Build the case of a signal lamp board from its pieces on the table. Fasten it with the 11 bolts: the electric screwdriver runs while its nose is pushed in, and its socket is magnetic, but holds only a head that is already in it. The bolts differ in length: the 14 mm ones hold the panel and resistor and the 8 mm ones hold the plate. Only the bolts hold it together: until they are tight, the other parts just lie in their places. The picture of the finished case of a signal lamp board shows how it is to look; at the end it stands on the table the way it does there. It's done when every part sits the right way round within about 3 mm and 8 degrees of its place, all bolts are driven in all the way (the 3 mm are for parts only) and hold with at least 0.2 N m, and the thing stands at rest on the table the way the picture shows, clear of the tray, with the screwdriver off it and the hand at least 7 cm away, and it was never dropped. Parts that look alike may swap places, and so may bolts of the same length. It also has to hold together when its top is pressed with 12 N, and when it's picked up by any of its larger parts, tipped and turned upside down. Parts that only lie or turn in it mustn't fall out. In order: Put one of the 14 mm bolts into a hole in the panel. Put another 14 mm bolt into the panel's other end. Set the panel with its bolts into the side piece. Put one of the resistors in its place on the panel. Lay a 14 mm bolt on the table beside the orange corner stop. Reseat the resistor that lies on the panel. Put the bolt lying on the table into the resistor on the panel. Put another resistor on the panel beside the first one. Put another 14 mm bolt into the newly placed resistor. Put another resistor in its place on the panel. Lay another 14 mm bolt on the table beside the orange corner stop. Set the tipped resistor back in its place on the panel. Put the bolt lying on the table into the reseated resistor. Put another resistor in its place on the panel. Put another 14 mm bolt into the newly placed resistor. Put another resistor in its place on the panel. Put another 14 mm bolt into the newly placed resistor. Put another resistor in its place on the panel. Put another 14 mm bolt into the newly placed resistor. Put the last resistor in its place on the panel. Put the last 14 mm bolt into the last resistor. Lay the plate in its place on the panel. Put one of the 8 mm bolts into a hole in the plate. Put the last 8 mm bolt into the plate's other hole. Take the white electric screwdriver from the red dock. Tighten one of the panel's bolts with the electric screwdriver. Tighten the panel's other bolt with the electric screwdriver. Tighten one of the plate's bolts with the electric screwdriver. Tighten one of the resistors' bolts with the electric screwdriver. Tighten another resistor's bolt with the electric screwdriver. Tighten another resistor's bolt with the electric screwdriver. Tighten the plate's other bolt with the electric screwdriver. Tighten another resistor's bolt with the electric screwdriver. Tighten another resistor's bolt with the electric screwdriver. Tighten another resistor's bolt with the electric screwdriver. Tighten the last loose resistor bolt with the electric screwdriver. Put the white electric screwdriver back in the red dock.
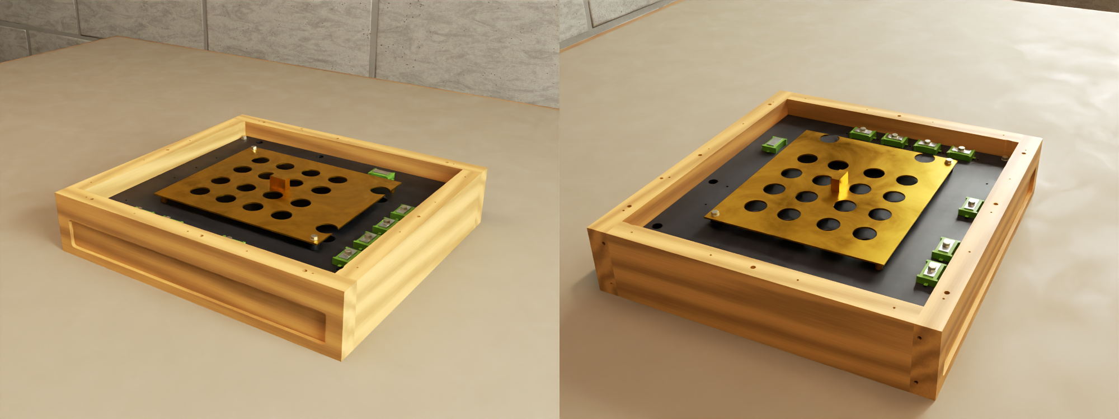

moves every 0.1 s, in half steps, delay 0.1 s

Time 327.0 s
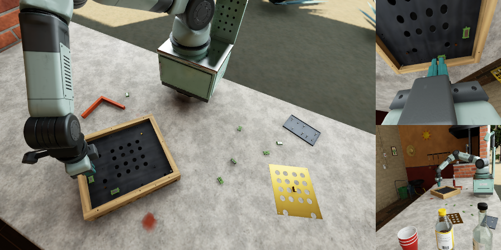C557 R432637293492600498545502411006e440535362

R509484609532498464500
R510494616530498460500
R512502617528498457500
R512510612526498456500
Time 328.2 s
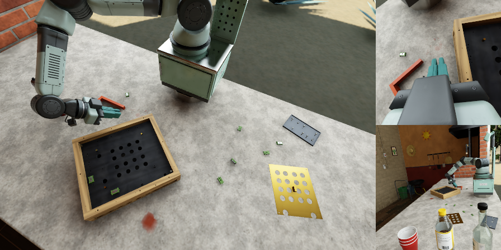C557 R439649356566565539550500414006e420561394

R500528508501500499500
R500516503
R501508501
R500502500
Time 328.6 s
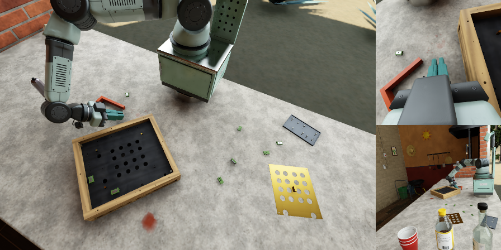C557 R439656358568562539550500413006e420567394

hold
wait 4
R500504500
R500506500
R500508500
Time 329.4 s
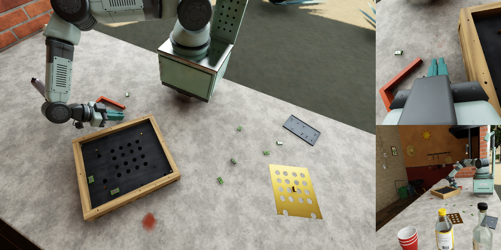C557 R439657358568562539550500413006e420567394

R500506500
R500506500
R500506500
R500506500
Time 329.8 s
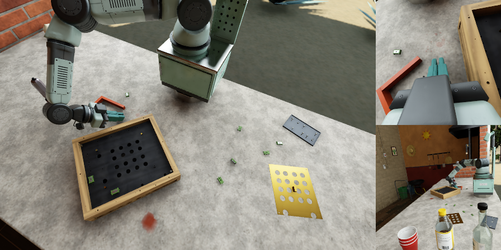C557 R439658358568562539550500413006e420568393

R500504500
R500504500
R500504500
R500500500
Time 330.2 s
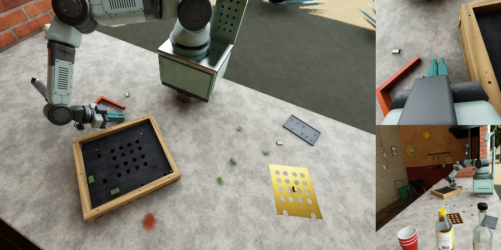C557 R439659358568562539550500413006e420569393

hold
hold
hold
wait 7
R500500500500500500515
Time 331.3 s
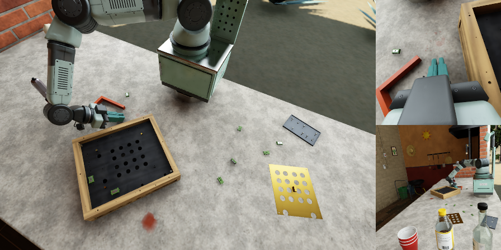C557 R439659358568562539550500413006e420569393

R500500500500500500505
hold
R500500500500500500496
R501500501500500500497
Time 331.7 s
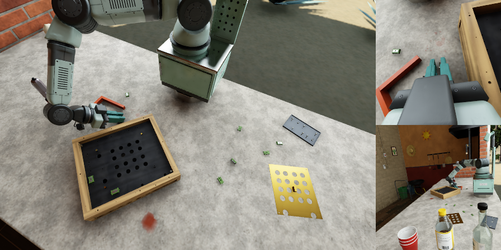C557 R439659358568562539550500413011e420569393

hold
hold
R499490499
R499476499
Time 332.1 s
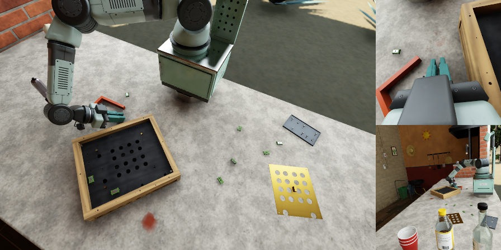C557 R439659358568562539550500413011e420569393

R500456494499500501500
R498438487499500504503
R495428468497498511500
R493428449496498518508
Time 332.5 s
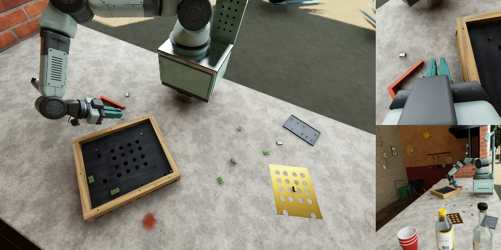C557 R439648356566565539550501414011e420561394

R492436431495498526500
R490448418492498531505
R490458407486498534500
R488472403485500536505
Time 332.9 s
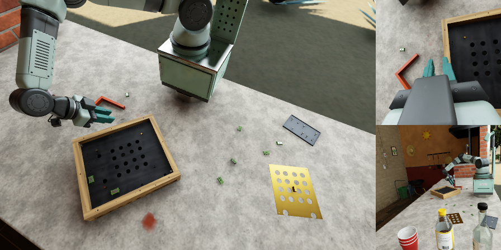C557 R437634340550579536551507414024e424546387

R487482398484502534500e527472451
R487490398482502533503
R487500398479502533500
R487506393477502533500
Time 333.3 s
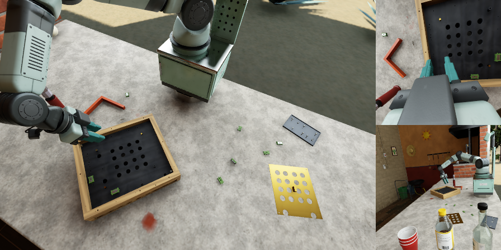C557 R434631318528593524548509413032e430539376

R487518393475502532500
R488530400475502529500
R490540418478502523500
R492544439482502516500e512528470
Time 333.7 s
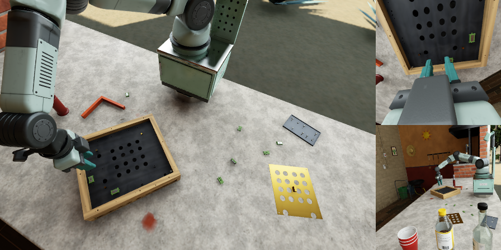C557 R432635295507600507545503411032e437539364

R494542463487502510500
R495532482
R498518493497500503500
R501510499
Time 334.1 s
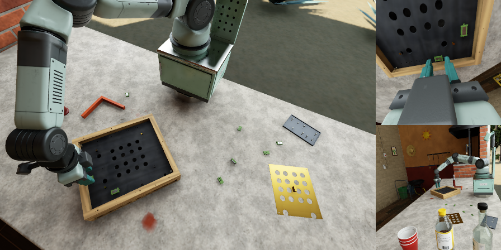C557 R430643288500600500544499410032e439544358

R500504500
hold
hold
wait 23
R500504500
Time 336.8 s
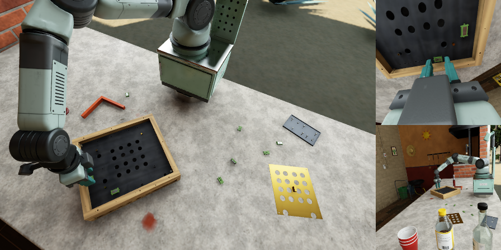C557 R431644288500600499544499410032e439545358

R499508501
R499510501
R497510500
R499510499
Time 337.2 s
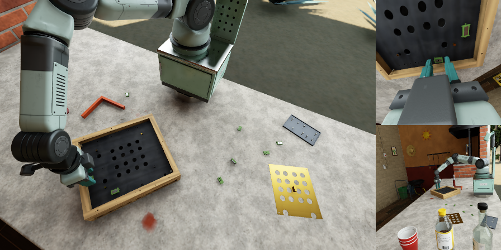C557 R430645288500600499545499410032e439545358

R500510500
R500508500
R500506500
R500506500
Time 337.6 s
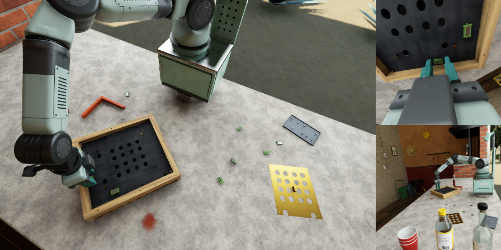C557 R430647288500600499545499410032e439547357

R499506501
R497506500
R499504499
R500504500
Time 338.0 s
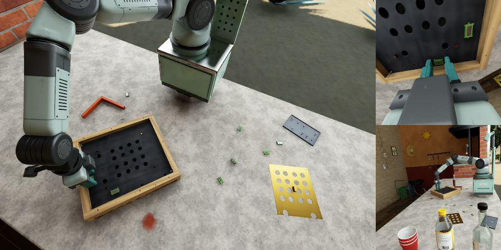C557 R430649288500600499545499410032e439548357

R500504500
R500506500
hold
R500504500
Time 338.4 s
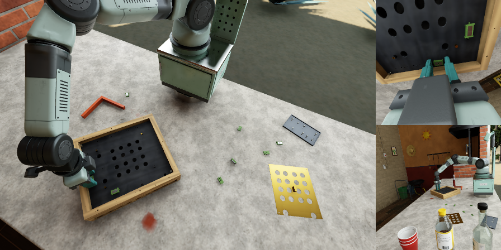C557 R430650288500600499545499410032e439549357

hold
hold
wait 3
R500500500500500500496
hold
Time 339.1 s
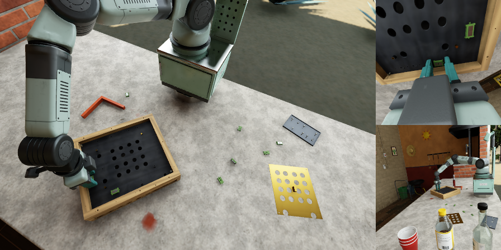C557 R430650288500600499545499410032e439549357

R500500500500500500496
hold
R500500500500500500496
hold
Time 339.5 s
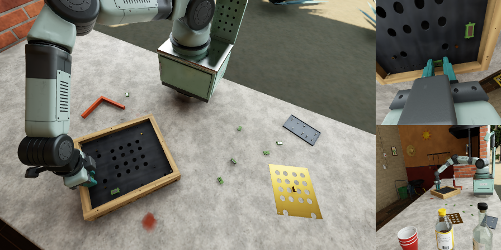C557 R430650288500600499544499410023e439549357

R500500500500500500496
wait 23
R500496500
R503486500
R503474500
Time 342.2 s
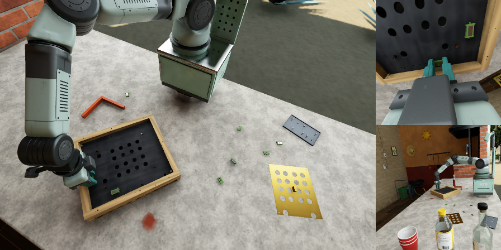C557 R430649288500600499545499410022e439549357

R501464501500502500500
R509460506500510500500
R527460518501528499500e505456515
R544464529501544499500
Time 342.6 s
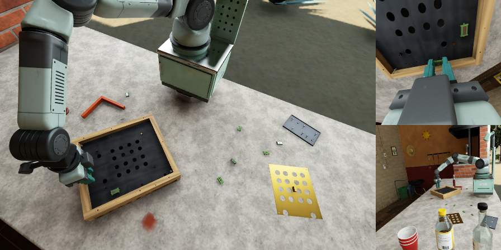C557 R431642288499600499541499409022e439543358

R554472536500554500500
R557482539501558501500
R562488540503560500500
R560494539501560499500
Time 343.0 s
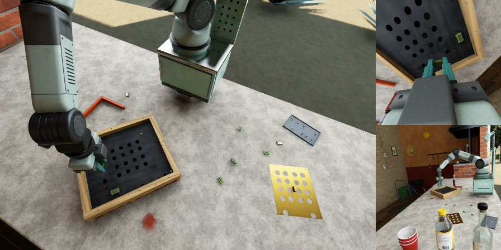C557 R442636295499600499504499400022e443529361

R559498540500560500500e530456501
R560502541500560500500
R559506540501560499500
R560510539501560499500
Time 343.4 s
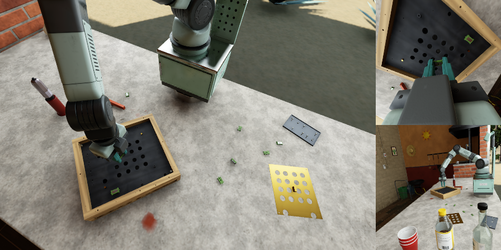C557 R456636304499600499459499409022e451519361

R562514540500560500500
R560518539501558501500
R554528536501554501500
R543534530500546500500
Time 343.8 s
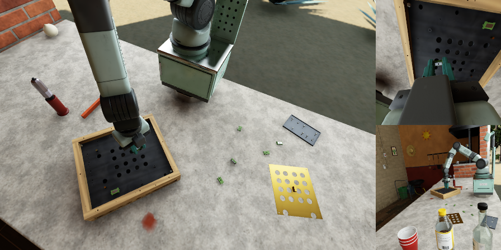C557 R469639313499600500424500435022e462512356

R526530517500528500500
R511520505500512500500
R504512504
R501506501500502500500
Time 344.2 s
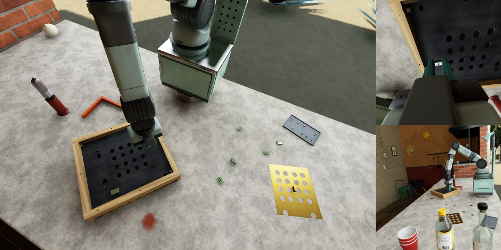C557 R475645317499600500411499455022e470512350

hold
R500500500
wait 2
R500500500
R500502500
R500506500
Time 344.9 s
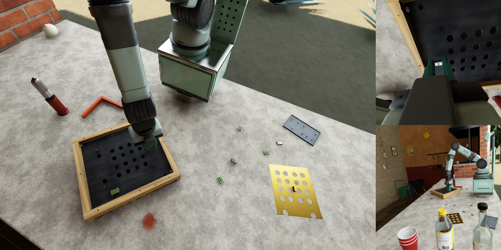C557 R476646317499600500410499455022e470513350

R500508500
R500508500
R500508500
R500508500
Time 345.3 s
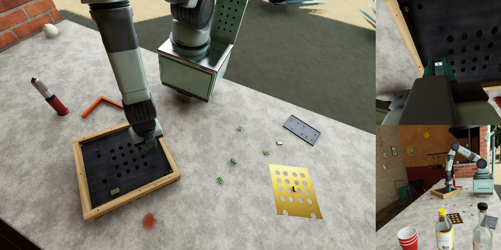C557 R476647317499600500410500455022e470514349

R500508500
hold
R501504499
R500504500
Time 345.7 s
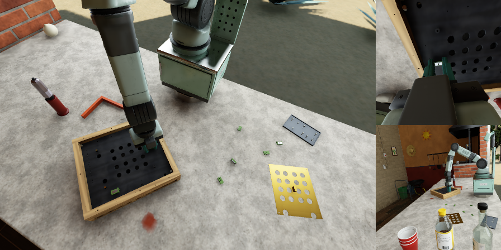C557 R476649317499600500410500455022e470515348

R500504500
R500504500
R500504500
R500504500
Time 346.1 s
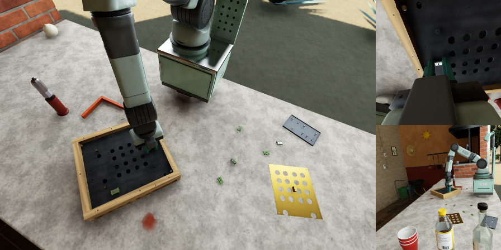C557 R476650317499600500410500455022e471515347

R500504500
R500500500
hold
hold
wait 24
